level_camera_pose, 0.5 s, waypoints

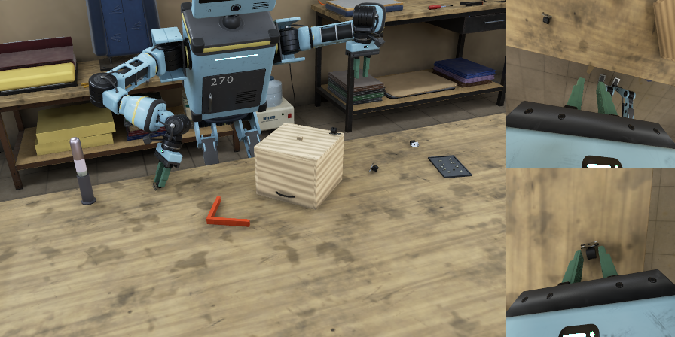R -360 839 1501, -37 90 -23, -53 0 85, 29. L 367 579 1777, -1 100 0, -95 -1 -30, 24. Base. Camera 1622, -2 47 88, 100 5 0
R410710625463590477447500585029 L592645694499600500405499470024 B500500500

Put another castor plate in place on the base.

R410711625463590477447500585029 L592645694500600500405500470024
